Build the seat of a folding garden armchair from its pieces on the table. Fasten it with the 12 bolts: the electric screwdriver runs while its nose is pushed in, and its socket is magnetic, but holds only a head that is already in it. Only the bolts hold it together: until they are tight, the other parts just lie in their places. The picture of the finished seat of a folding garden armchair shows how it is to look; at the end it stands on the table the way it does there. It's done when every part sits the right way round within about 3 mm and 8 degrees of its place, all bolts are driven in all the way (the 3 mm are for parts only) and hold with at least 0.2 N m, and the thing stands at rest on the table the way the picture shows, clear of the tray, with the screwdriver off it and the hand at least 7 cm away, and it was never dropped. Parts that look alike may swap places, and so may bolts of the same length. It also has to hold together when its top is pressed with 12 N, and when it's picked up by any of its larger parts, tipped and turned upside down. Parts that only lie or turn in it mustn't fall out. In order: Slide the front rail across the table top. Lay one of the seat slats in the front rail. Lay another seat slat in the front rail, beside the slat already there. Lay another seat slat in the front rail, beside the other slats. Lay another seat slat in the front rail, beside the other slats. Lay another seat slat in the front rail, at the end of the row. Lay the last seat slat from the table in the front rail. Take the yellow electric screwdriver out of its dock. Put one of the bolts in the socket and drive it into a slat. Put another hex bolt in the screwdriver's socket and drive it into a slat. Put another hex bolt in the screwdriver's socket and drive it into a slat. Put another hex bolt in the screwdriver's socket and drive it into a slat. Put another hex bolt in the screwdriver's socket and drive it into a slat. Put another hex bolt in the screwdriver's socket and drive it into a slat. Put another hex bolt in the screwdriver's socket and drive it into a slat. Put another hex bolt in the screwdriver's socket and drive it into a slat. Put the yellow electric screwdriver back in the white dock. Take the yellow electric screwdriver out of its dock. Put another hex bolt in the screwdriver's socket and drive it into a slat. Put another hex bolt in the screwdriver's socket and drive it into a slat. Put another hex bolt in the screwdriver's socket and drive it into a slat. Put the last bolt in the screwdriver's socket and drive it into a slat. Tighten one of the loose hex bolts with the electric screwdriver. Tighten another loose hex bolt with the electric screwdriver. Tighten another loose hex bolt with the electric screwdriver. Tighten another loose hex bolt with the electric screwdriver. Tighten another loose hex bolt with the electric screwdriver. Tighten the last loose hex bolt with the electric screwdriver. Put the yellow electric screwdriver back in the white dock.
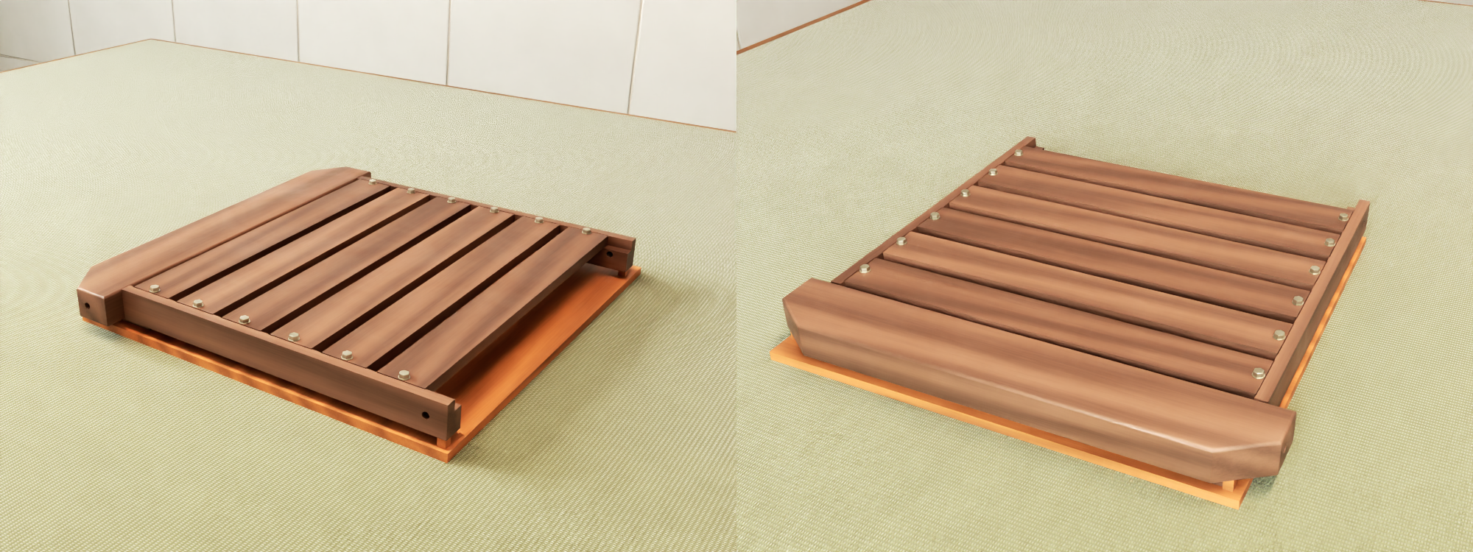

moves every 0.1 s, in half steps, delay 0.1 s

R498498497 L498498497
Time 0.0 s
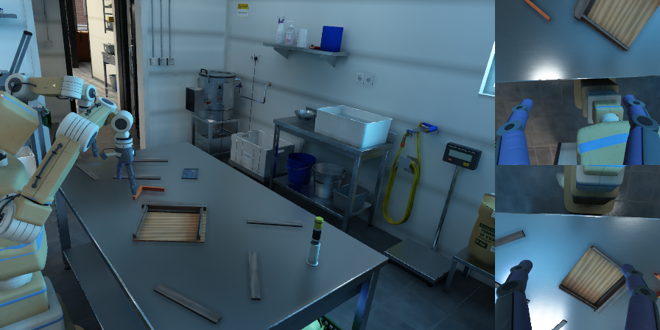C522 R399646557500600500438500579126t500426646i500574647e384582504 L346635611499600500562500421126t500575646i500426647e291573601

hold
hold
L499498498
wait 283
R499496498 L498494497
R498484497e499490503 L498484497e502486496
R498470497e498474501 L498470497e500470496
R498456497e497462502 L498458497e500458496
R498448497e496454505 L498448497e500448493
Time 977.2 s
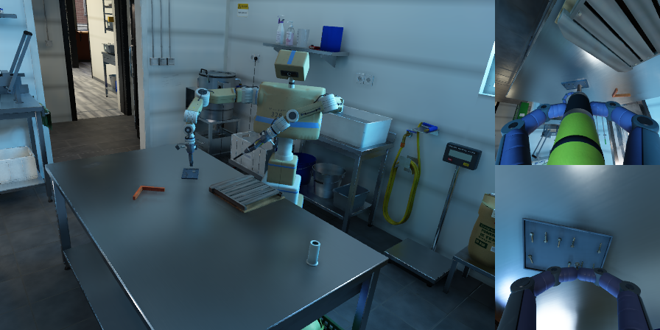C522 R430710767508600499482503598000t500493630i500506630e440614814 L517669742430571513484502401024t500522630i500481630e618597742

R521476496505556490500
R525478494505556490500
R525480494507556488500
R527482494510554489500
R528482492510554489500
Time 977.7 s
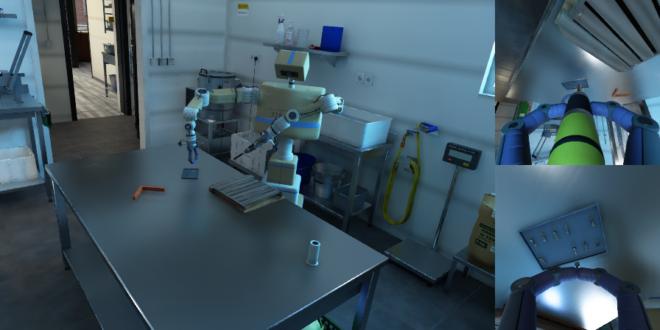C522 R436705765516599498533497594000t500493630i500506630e439614814 L517669742430571513484502401024t500522630i500481630e618597742

R530486491510554489500
R530490491510554489500
R531492492511552488500
R532490491513554487500e506500487
R535490492513554487500 Le492498503
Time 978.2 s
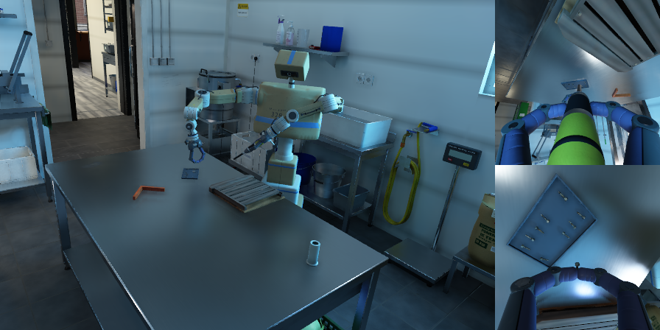C522 R443703762525597497572483567000t500493630i500506630e440616812 L517669742430571513484502401024t500522630i500481630e618597742

R534490490514552489500t500502499
R534490490514552489500
R533496493516554488500
R532492491517554487500
R532494491519550488500
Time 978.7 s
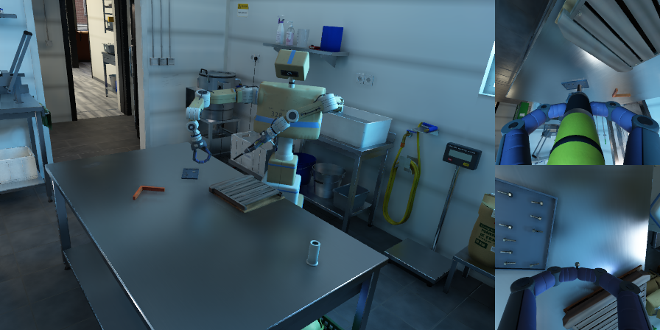C522 R451701758534594495592468523000t500493630i500506630e441615811 L517669742430571513484502401024t500522630i500481630e617596742

R532494491519550488500
R532494491520550487500e506502487
R531492492520552487500
R531492492522552486500
R532492491522552486500
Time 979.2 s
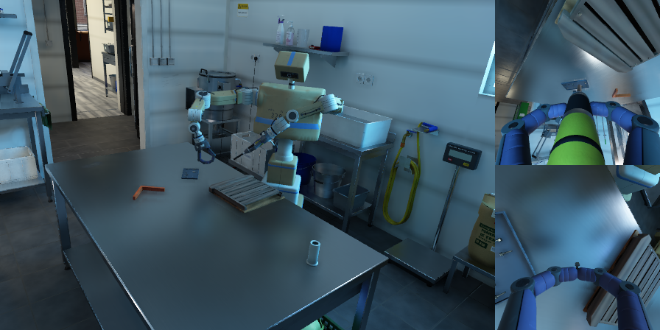C522 R459701755542591495587458474000t500493630i500506630e441617809 L517669742430571513484502401024t500522630i500481630e618597742

R535496492525550487500
R535494492525548487500e511506484
R534494490525548487500i500495497
R534494490525548487500
R532496494527548487500
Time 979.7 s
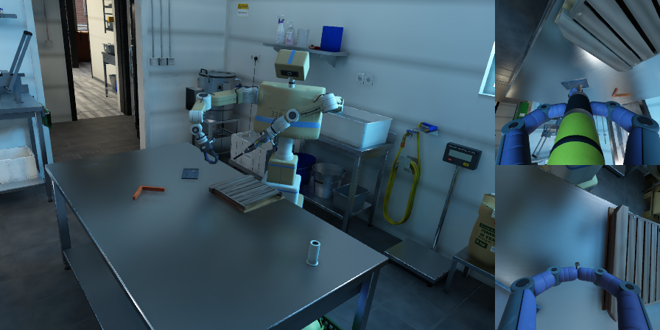C522 R467700752550587494563459434000t500493630i500506630e443619807 L516669742430570513484502401024t500522630i500481630e617596742

R531494492529548486500
R531494492529546486500
R532494491527544487500 L499496503493506500500
R532494491529546486500 L493498504487512501500
R531494490531546485500e509504487 L490500506481516503500
